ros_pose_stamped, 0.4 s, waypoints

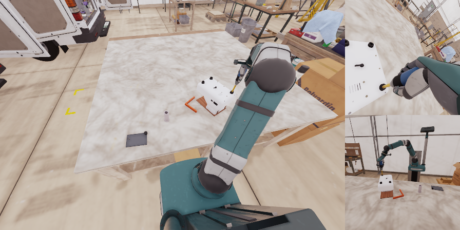R 575 -387 316, -10 -1 -100, 84 -54 -8, 28, tips 16 26 124, 23 70 126, 6 67 124. Base. Camera 12 161 788, 59 -10 -80, -17 -99 0
pose: {position: {x: 0.5751, y: -0.3867, z: 0.3161}, orientation: {x: -0.876, y: -0.479, z: 0.044, w: 0.019}}
gripper: {position: 0.0277}
thumb: {thumb_x: 0.0157, thumb_y: 0.0260, thumb_z: 0.1240}
index: {index_x: 0.0235, index_y: 0.0700, index_z: 0.1255}
middle: {middle_x: 0.0055, middle_y: 0.0673, middle_z: 0.1242}
base: {forward: 0.0000, left: 0.0000, turn_left: 0.000}

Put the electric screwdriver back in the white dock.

pose: {position: {x: 0.5764, y: -0.3849, z: 0.3111}, orientation: {x: -0.877, y: -0.479, z: 0.045, w: 0.021}}
gripper: {position: 0.0124}
thumb: {thumb_x: 0.0197, thumb_y: 0.0560, thumb_z: 0.1130}
index: {index_x: 0.0217, index_y: 0.0547, index_z: 0.1215}
middle: {middle_x: 0.0055, middle_y: 0.0563, middle_z: 0.1202}
